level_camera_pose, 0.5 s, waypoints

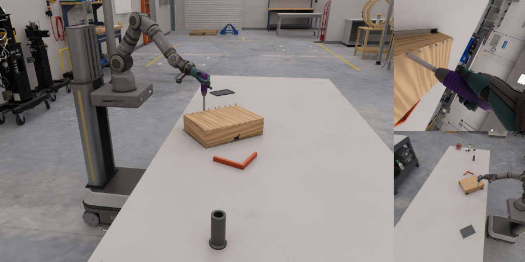R 44 384 1412, 29 44 -85, 94 4 34, 0, tips 55 81 66, 17 28 72, 4 22 57. Base. Camera 607, 0 40 92, 100 1 0
R511596603529544415594504534000t500500500i500500500m500500500 B500500500

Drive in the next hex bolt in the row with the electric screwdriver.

R511597603529544415594504534000t499499501i501499491m500504493
